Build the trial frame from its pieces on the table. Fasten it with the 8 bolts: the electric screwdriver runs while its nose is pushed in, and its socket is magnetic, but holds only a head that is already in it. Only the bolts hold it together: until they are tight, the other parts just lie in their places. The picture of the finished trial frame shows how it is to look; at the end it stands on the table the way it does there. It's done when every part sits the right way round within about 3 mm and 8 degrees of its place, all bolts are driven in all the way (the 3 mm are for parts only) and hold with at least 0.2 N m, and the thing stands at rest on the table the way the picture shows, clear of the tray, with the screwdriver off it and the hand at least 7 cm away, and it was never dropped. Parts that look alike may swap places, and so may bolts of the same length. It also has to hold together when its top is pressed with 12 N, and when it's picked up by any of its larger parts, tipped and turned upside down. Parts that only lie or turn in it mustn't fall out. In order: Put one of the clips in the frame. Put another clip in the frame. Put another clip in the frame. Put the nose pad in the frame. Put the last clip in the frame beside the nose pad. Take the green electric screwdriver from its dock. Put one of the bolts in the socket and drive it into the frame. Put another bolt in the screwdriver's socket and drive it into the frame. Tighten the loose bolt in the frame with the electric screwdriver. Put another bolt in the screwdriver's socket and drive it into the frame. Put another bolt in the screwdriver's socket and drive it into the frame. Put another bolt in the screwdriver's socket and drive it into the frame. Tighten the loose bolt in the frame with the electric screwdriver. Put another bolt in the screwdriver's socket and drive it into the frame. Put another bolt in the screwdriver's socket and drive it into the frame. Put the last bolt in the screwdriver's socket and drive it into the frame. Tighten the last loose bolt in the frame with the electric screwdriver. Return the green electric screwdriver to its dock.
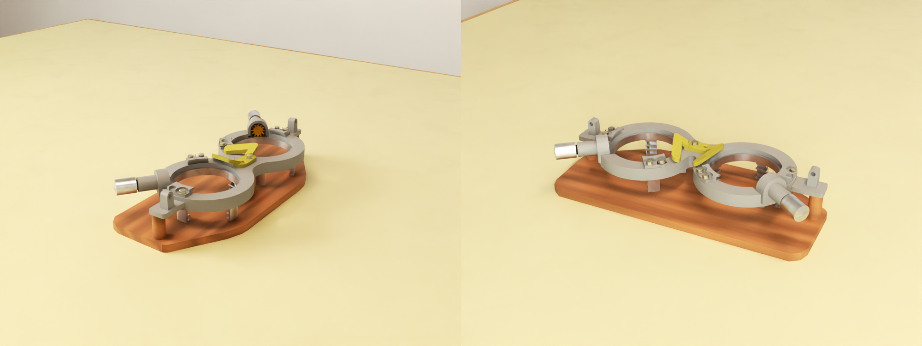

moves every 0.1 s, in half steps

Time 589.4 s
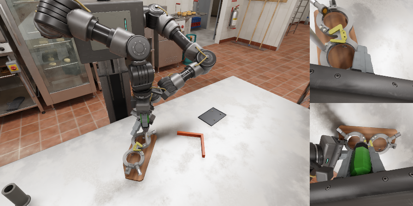C536 R488614375501600500505500400033e432515382 L471644385453564439421500561000e561581452

hold
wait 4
R499498498
hold
R497500500
hold
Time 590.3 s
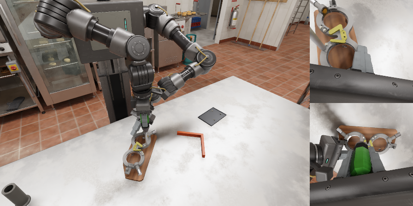C536 R488614375502600500505500400033e431515382 L471644385453564439421500561000e561581452

R498500501
hold
R501500502
hold
R500500500
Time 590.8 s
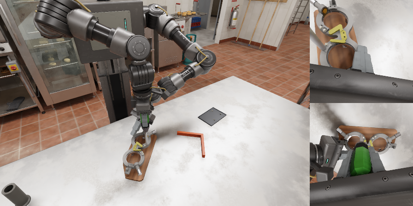C536 R488614375501600500504500400033e432515382 L471644385453564439421500561000e561581452

R500500497
R497500497
hold
hold
hold
R498500501
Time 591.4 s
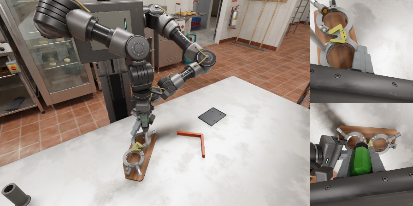C536 R488614375502600501505501400033e431515382 L471644385453564439421500561000e561581452

hold
R500502500
hold
R500498500
hold
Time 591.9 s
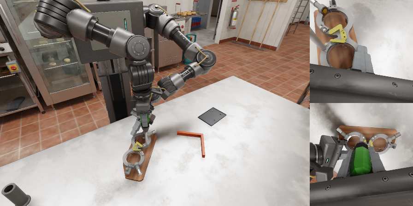C536 R488614375501600500504500400033e431515382 L471644385453564439421500561000e561581452

hold
hold
hold
hold
hold
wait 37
